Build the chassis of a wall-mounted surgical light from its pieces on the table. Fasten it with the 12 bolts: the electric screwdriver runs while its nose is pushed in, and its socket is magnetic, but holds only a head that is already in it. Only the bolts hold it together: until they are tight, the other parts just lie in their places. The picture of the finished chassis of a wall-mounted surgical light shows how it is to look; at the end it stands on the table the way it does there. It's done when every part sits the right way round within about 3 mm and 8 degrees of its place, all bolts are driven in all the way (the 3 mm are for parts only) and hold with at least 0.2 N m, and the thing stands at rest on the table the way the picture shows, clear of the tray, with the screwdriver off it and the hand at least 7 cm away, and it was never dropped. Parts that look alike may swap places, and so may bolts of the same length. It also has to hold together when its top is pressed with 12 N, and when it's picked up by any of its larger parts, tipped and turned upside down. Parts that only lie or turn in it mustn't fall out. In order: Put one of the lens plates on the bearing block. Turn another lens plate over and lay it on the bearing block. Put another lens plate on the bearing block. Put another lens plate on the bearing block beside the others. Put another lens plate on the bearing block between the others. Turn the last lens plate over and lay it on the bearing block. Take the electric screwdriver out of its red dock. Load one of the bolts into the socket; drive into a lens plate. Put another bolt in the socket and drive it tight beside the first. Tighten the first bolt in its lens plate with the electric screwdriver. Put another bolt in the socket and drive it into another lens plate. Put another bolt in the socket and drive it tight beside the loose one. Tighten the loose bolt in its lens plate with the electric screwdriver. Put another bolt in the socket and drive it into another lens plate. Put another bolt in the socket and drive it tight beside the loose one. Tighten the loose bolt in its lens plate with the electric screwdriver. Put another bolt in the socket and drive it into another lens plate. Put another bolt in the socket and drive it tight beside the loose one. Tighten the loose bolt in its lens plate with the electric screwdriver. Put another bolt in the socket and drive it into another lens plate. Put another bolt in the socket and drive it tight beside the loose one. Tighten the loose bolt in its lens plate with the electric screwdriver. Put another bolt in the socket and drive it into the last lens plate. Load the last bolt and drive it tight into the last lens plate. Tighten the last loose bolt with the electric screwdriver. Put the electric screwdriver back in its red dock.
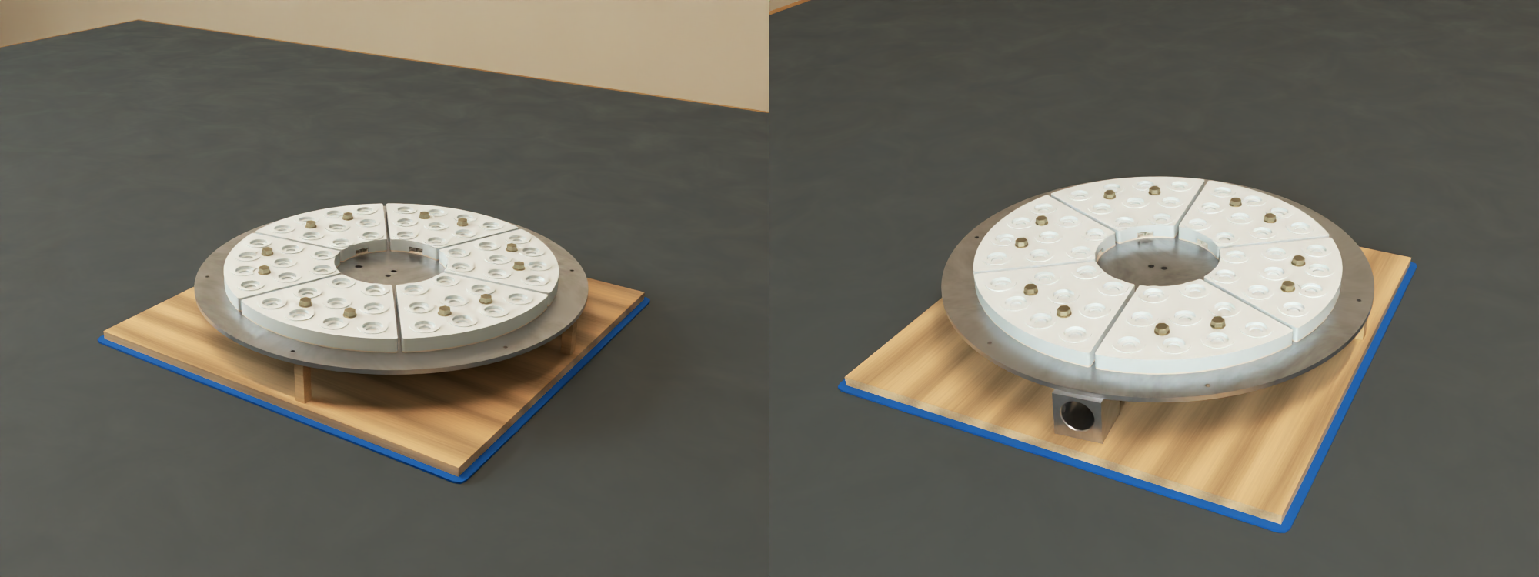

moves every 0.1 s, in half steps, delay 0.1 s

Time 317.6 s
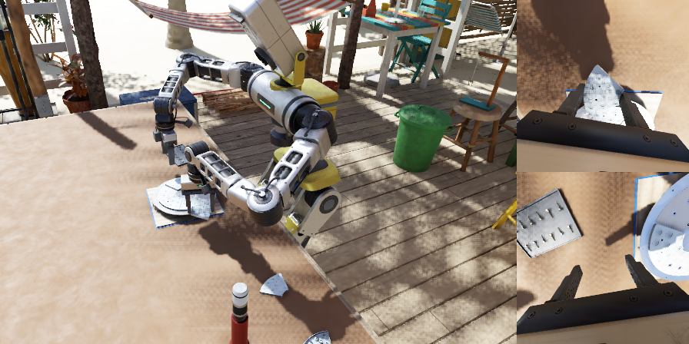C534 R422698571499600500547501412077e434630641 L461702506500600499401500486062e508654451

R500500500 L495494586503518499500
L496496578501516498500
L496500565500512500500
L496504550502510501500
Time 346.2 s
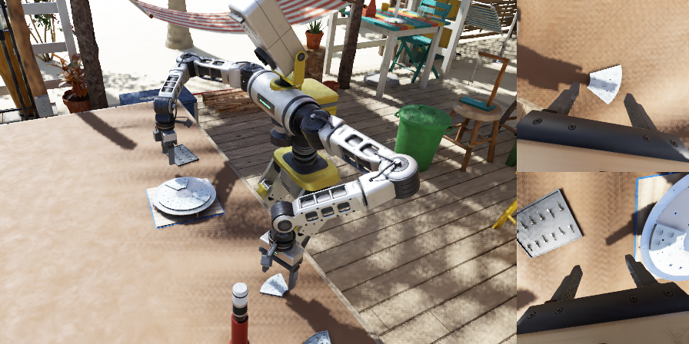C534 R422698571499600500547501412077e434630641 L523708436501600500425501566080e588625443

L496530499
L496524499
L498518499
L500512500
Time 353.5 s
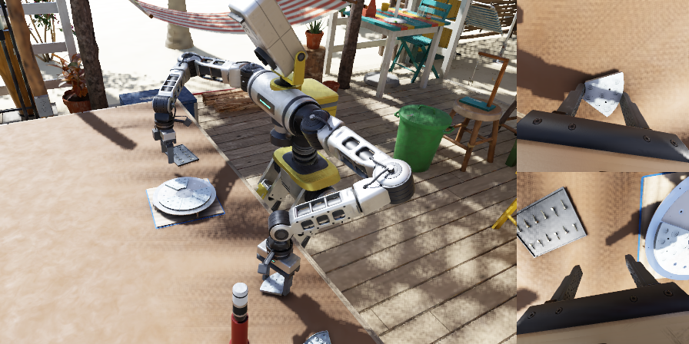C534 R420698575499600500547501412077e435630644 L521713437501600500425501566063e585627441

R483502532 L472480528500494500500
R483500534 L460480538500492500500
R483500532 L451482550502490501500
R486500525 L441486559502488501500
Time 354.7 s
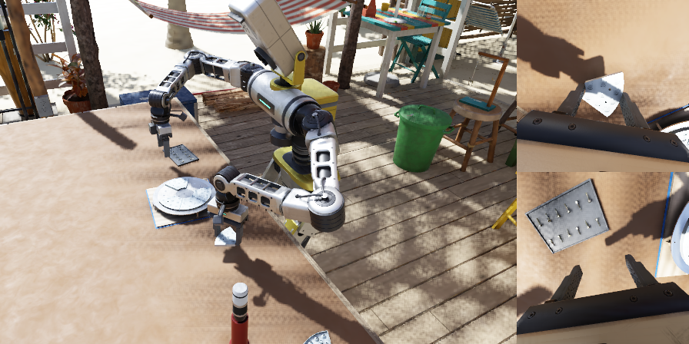C534 R415698585499600500547501412077e440630651 L482705476500600500409500541063e541645435

L428492571500486500500
L428494571499484502500
L430494571499484502500
L430492571502486501500
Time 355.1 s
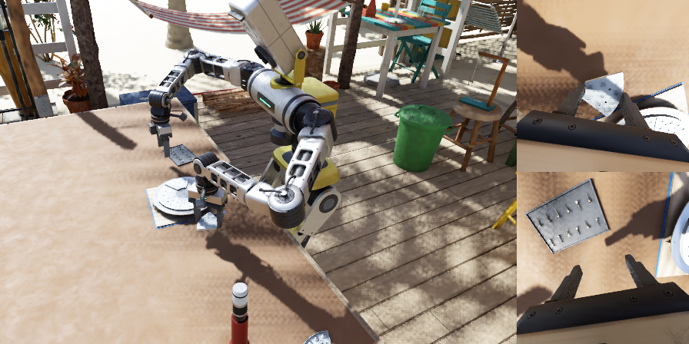C534 R415698585499600500547501412077e440629651 L466704491500600500405500530063e519648443

L430492570502486501500
L430492570500484500500
L430492570499484502500
L428492569499486502500
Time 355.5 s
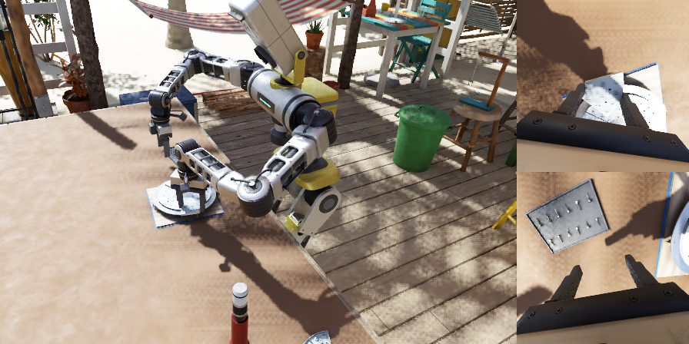C534 R415698585499600500547501412077e440629651 L450702507500600500402500519063e501649456

L428492569501486503500
L434494567501486503500
L438498560499488502500
L448504551500488500500
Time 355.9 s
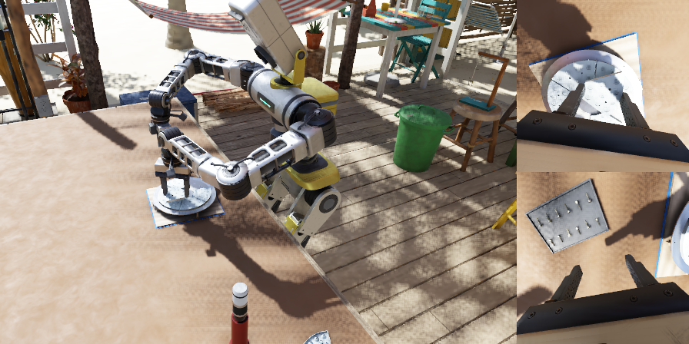C534 R415698585499600500547501412077e440629651 L435701521500600500400500508063e488648472

L457506544502490501500
L467506530501494503500
L477508521499496502500
L487508512
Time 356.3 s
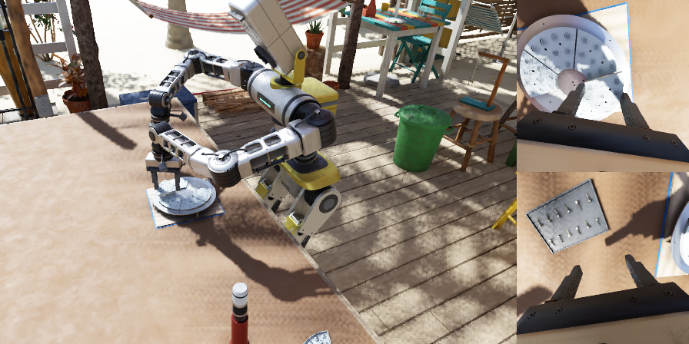C534 R415698585499600500547501412077e440629651 L428702529500600500400500502063e483648482

L494508504
L498506499
hold
hold
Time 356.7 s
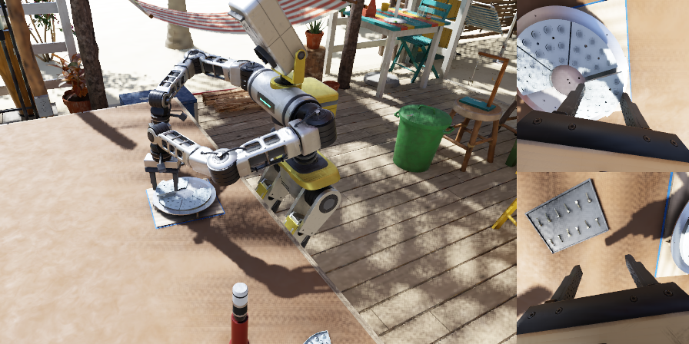C534 R415698585499600500547501412077e440629651 L427703529500600500400500502063e483648483

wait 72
L500502500500498500500
L500504500
L502508501
L502510501
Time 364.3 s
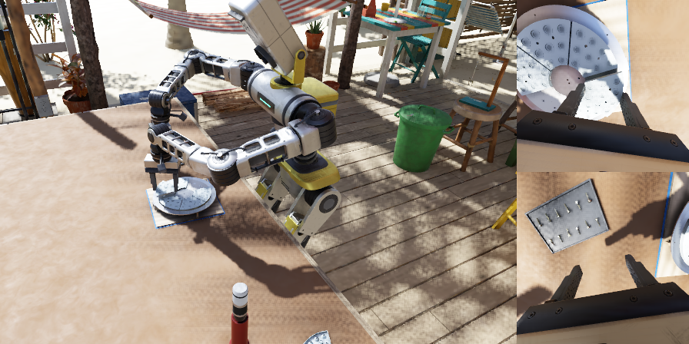C534 R415698585499600500547501412077e440629651 L427704529500600500400500502063e483648483

L503512499501498498500
L504510500
L504508500
L503506499
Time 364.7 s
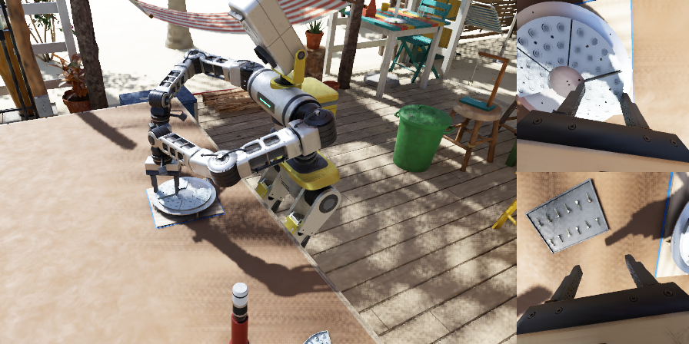C534 R415698585499600500547501412077e440629651 L428707529501600500400501501063e483650483

hold
L500504500
L500504500
L500504500
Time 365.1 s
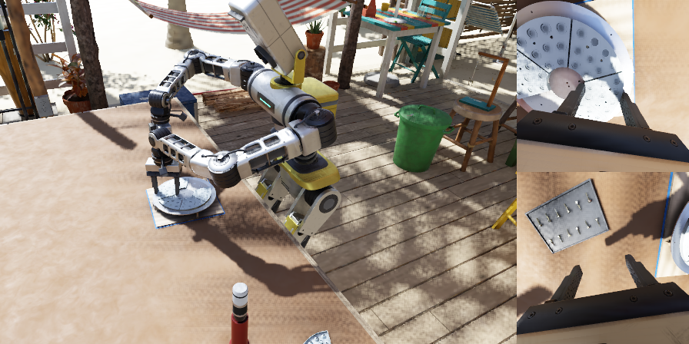C534 R415698585499600500547501412077e440629651 L428707529501600500400501501063e483650483

hold
hold
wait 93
L500502500500500500515
hold
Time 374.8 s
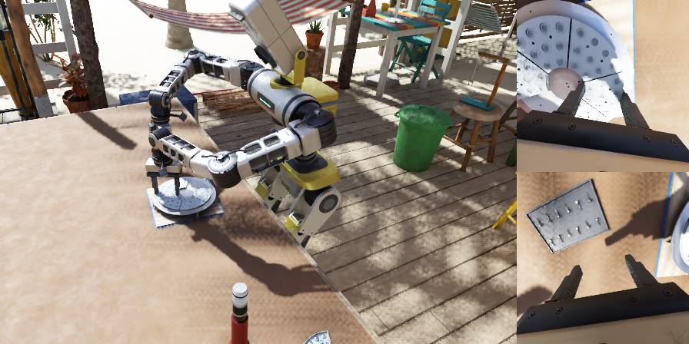C534 R415698585499600500547501412077e440629651 L428708529500600500400500501065e483650483

hold
L500500500
hold
L500496500
L500492500
L504488495
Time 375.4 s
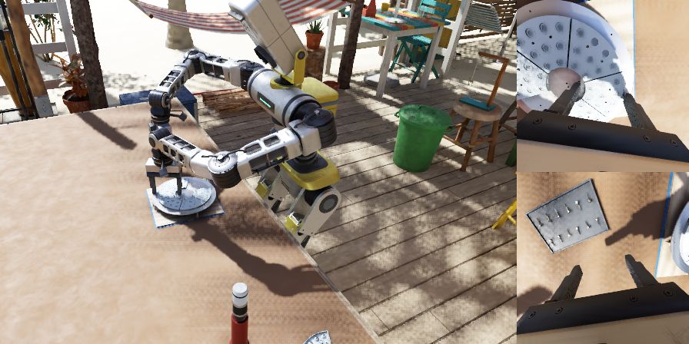C534 R415698585499600500547501412077e440629651 L428707529501600500400501501078e483650483

L511486489
L519486477500496500500
L527486468500494500500
L538486457500494500500
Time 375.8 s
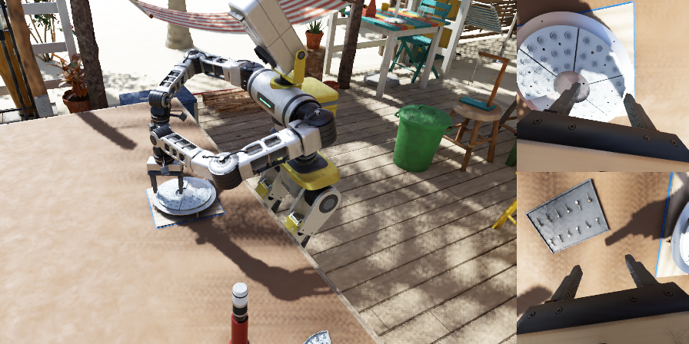C534 R415698585499600500547501412077e440629651 L431704526500600500400500499078e486649476

L548488448500494500505
L554494437500492500500
L560498429501490498500
L563498426501488498500
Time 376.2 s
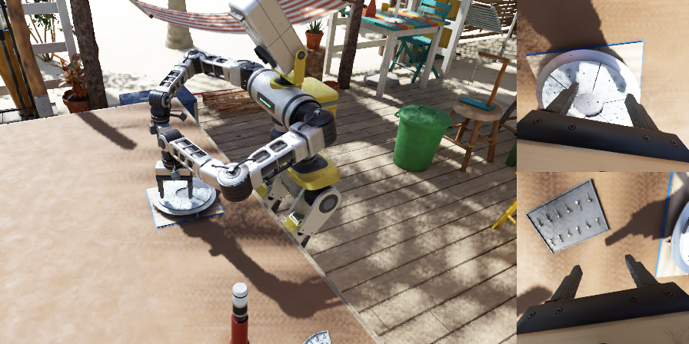C534 R415698585499600500547501412077e440629651 L442702513499600500400499493083e496649461

L563498426500488500500
L563500426500490500500
L563502426501490498505
L563500426499490497500
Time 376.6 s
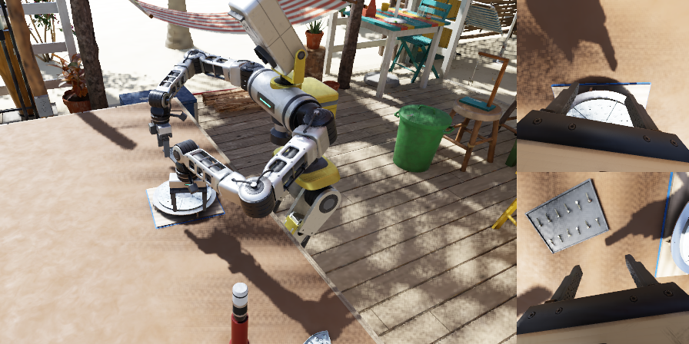C534 R415698585499600500547501412077e440629651 L456702497499600501401499485083e513649446

L563500426499490497500
L563500426501488498500
L563500426500488500500
L565500426498490499500
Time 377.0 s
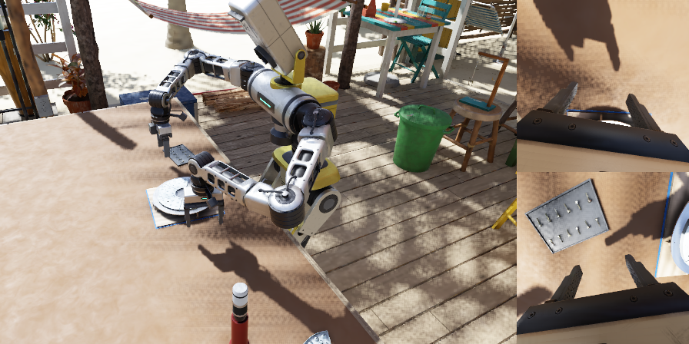C534 R415698585499600500547501412077e440629651 L470702480500600501403500476088e532646437

L565500426499490497506
L565500426501490498500
L565498426500490500500
L565498426500488500500
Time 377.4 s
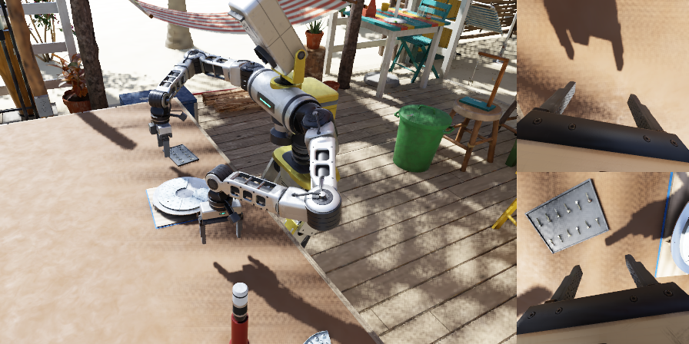C534 R415698585499600500547501412077e440629651 L485702464500600500405500469094e553640434

L565500426500488500500
L565498426500490500500
L565498426500490500505
L564498424498490499500
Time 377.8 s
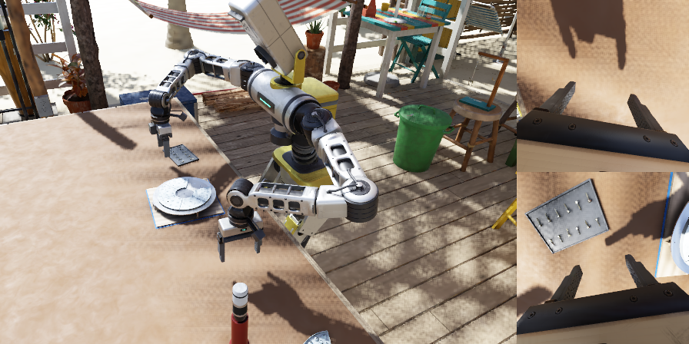C534 R415698585499600500547501412077e440629651 L499701448500600501408500461096e572633436

L563500426499490497500
L563500426500488500500
L565500426500488500500
L565500426500490500500
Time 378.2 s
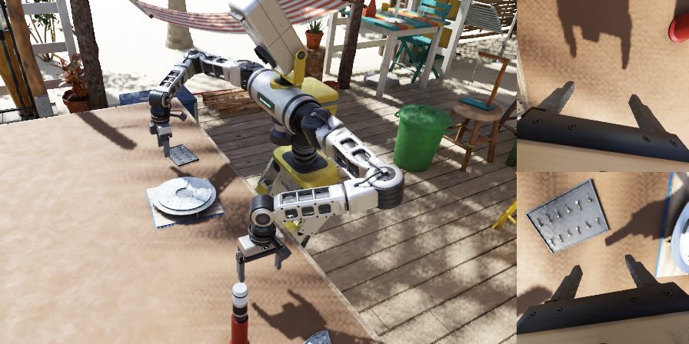C534 R415698585499600500547501412077e440629651 L513701431500600500412500453099e584626440

L565500426500490500509
L565500426498488499500
L565500426498488499500
L562500429500490500500
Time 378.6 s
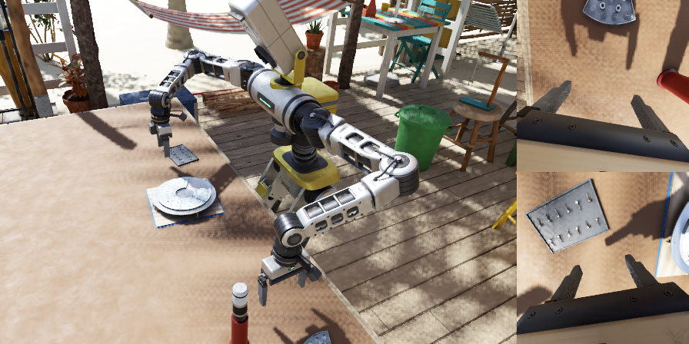C534 R415698585499600500547501412077e440629651 L528701415500600500416500446108e590621444

L558502432500490500500e510500506
L551506440500492500500
L543508450498494499500
L533510464499494497500
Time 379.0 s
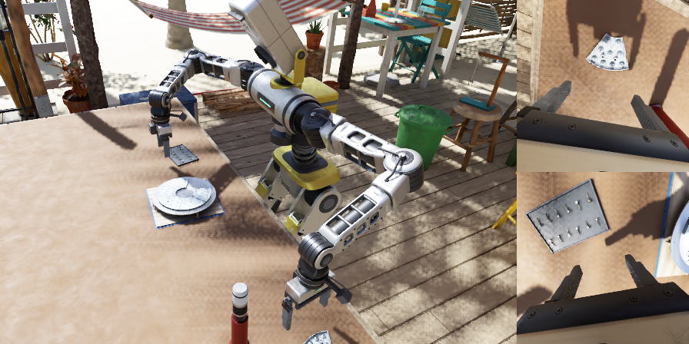C534 R415698585499600500547501412077e440629651 L540702401499600501420500441108e591621445

L523508473
L514508482500498500500
L505508491
hold
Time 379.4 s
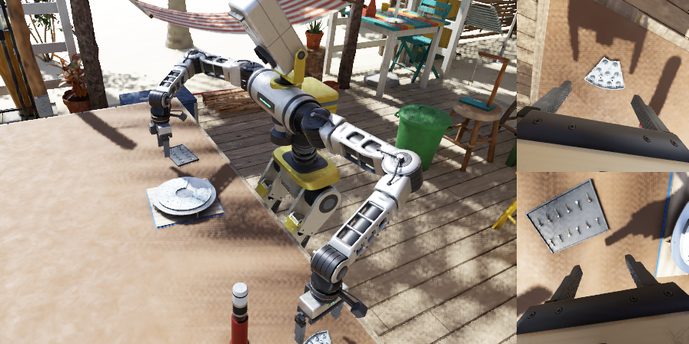C534 R415698585499600500547501412077e440629651 L545704396500600501421500438108e590622444

L500502500
hold
hold
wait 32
L500504500
